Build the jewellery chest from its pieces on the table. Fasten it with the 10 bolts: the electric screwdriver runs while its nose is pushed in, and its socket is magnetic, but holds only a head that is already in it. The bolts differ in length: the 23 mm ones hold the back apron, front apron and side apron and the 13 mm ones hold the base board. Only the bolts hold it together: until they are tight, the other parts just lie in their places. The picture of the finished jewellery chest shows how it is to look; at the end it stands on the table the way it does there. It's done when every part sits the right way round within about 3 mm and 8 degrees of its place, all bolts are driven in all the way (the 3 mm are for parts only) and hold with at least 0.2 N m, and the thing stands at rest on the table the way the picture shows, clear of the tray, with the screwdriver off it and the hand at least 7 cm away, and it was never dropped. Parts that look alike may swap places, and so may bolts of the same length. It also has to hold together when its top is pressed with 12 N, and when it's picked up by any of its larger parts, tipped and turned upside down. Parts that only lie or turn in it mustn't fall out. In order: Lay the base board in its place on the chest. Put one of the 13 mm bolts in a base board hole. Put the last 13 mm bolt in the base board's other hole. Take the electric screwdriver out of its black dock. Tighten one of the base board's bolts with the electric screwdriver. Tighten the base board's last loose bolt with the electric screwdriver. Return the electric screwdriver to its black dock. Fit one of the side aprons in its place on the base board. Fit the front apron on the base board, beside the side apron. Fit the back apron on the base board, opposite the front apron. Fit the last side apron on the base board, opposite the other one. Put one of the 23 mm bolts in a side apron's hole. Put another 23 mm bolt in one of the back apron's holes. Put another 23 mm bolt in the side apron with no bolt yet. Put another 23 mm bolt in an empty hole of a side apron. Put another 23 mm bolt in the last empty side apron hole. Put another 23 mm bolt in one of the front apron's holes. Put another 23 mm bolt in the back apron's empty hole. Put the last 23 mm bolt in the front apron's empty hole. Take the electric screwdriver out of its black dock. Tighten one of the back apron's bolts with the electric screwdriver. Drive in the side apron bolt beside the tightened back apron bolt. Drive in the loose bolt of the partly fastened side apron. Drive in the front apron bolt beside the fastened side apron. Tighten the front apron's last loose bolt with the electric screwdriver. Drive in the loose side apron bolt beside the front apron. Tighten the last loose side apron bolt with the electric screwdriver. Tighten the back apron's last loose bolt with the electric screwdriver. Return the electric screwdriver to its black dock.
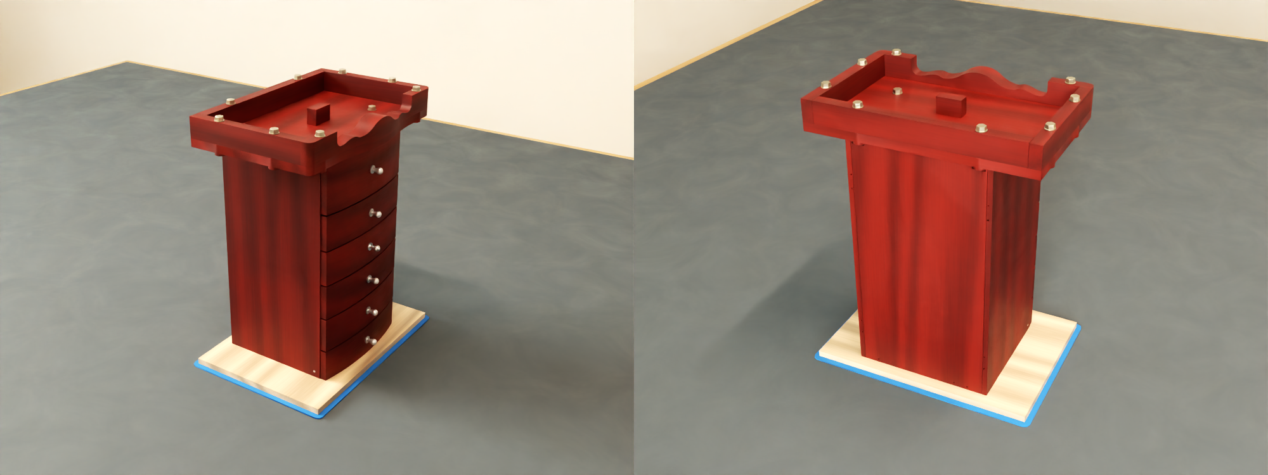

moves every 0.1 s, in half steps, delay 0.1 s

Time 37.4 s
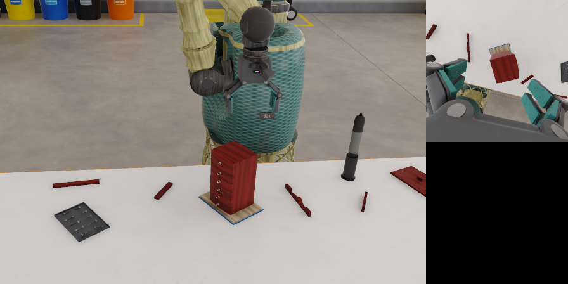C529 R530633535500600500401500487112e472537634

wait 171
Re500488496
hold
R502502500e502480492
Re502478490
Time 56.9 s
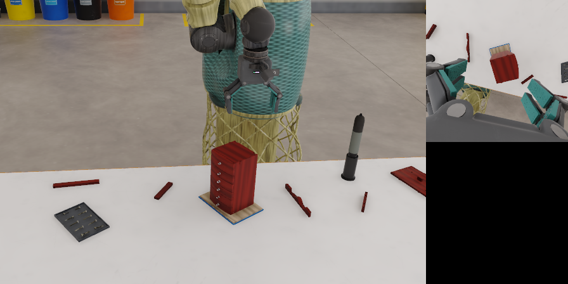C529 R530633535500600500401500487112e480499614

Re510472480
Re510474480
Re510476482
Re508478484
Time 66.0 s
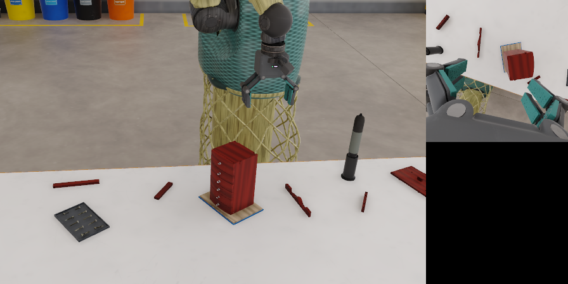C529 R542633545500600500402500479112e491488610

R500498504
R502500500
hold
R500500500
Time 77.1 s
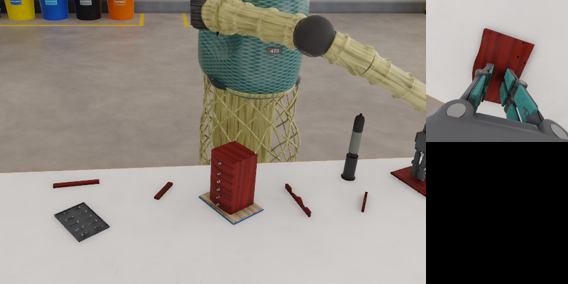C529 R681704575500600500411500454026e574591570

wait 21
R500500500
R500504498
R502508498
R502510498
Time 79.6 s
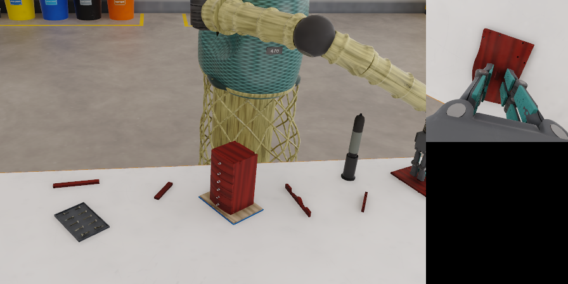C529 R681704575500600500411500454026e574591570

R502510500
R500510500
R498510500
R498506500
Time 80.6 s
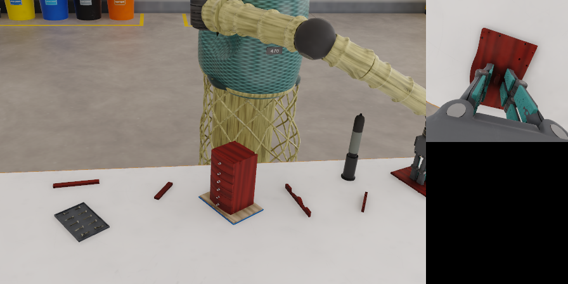C529 R681707575500600500411500454026e575593571

R500500500
hold
hold
hold
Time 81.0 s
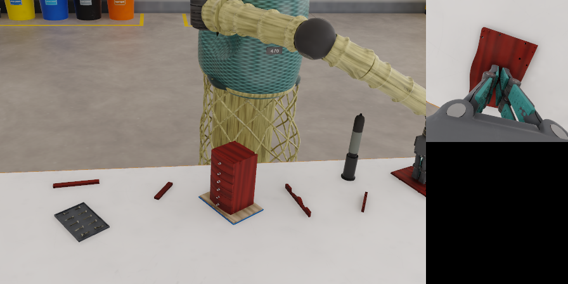C529 R681708575500600500411500454007e575593571

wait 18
R500496500
R500482500
R500464500
R500442500500496500500e490468495
R500426500500492500500
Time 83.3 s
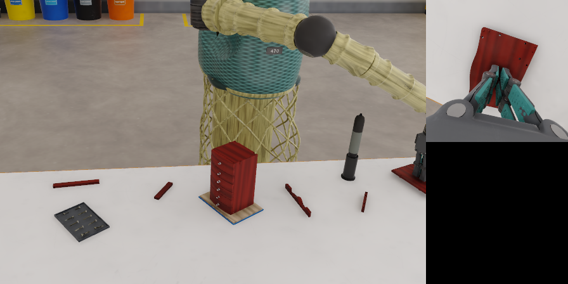C529 R681704575500600500411500454007e574590570

R500412500500484500500e482454494
R502402500500474502500
R502406500502468502500e482456496
R500412500502464500500
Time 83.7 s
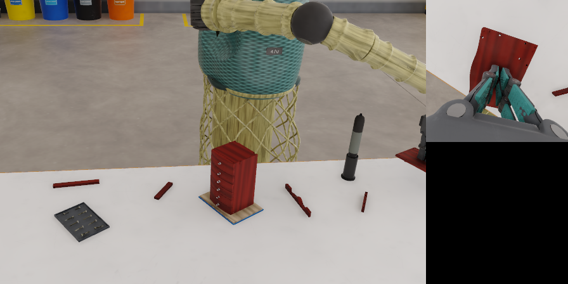C529 R681686575500600499417500444007e571580569

R498420500500462500500e482466496
R496422500500462500500
R488422497500462500500e474466494
R478424496500462502500
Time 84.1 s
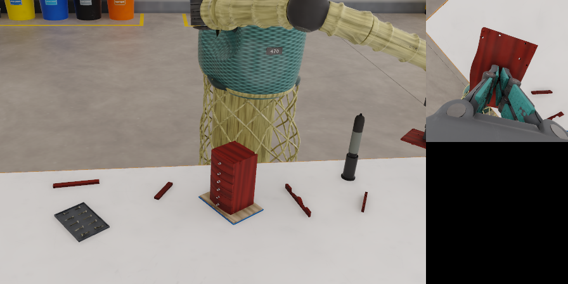C529 R681668575500600500436500423007e566572569

R467428493500462502500e461468484
R459434490502464500500
R449444487502464500500
R441454486500462502500e438476478
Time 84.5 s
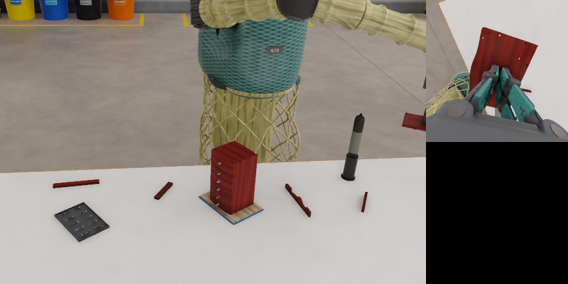C529 R674652573500600499460500408007e558564565

R433462486500462502500
R429472485500462500500e426486473
R425480483500462500500
R423488481502462502500e424498475
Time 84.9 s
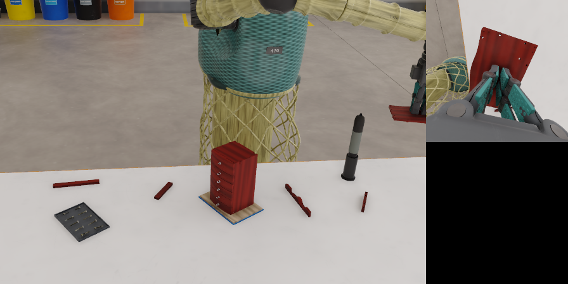C529 R660643570501600499488499401007e543559560

R423492483502464502500
R423496483500464502500e424504479
R423496483500462502500
R423500483502462502500e423510483
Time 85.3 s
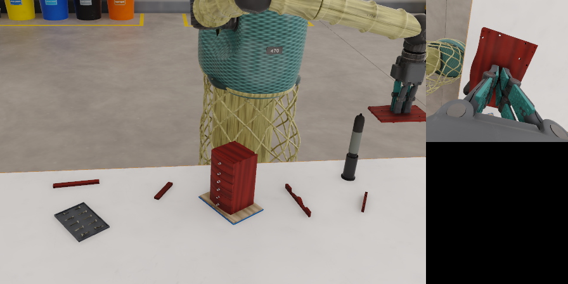C529 R644641566500600499516499401007e526559555

R425500481502464500500
R423502481500462500500e421510487
R423500481500462502500
R423500483500462502500e425510491
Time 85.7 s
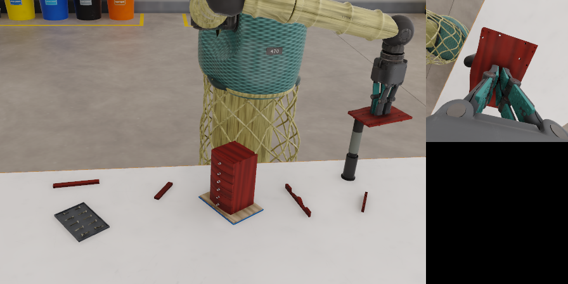C529 R627641562501600500544499410007e509560552

R423500483500462500500
R423500483500464500500e422512499
R423500483500464502500
R425500483500462502500e423514503
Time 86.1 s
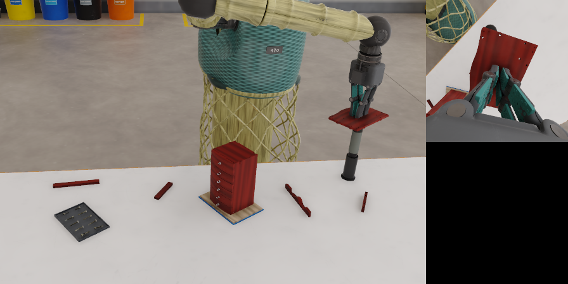C529 R610641559501600499567499426007e491562551

R425498483502462502500
R423500483502464500500e421516507
R423500481500462500500
R423500483500462500500e424516513
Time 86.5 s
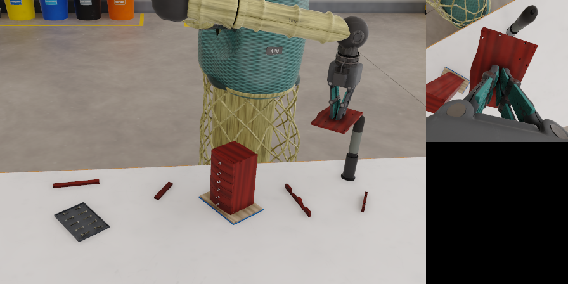C529 R593641555501600500585499448007e474565552

R425498483500464502500
R425500483500464502500e426516519
R425498483500462500500
R425498483500462500500
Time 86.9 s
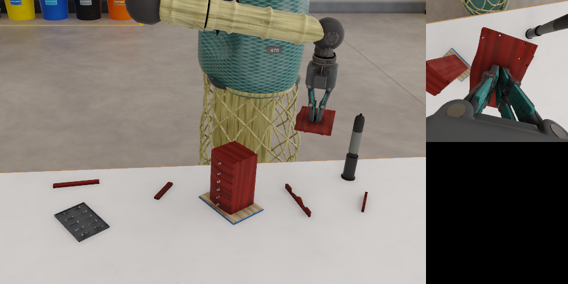C529 R577642551501600500597499474007e457568555

R423498483500462502500e427514527
R425500485500462502500
R425500483500464502500e431518530
R425498483500464500500
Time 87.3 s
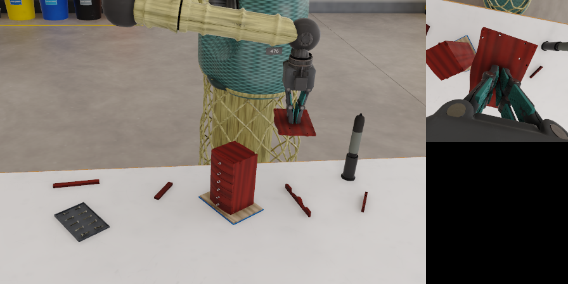C529 R560642547501600500600499503007e441572562

R423502483500462500500
R423502483500462502500e434520536
R423504483500462502500
R423508481500462500500
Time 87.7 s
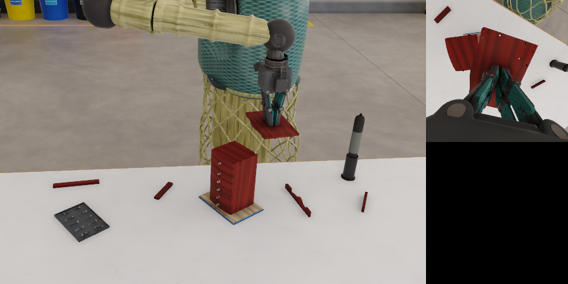C529 R543642543501600500595499530007e426576569

R417514480500464500500e436524544
R415522480500466502500
R433544486500474502500
R457560490500482502500e472532521
